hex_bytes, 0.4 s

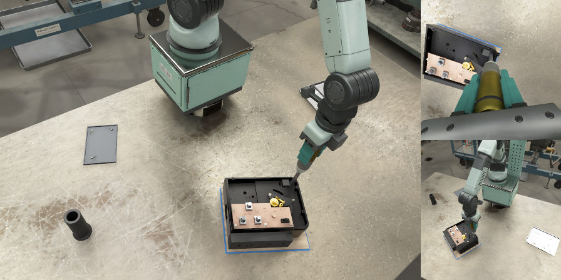R 291 612 434, -1 100 1, 82 0 57, 34. Camera 829, 6 80 60, 100 -8 0

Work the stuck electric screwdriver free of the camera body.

81E7F37E07F57D880CBF5
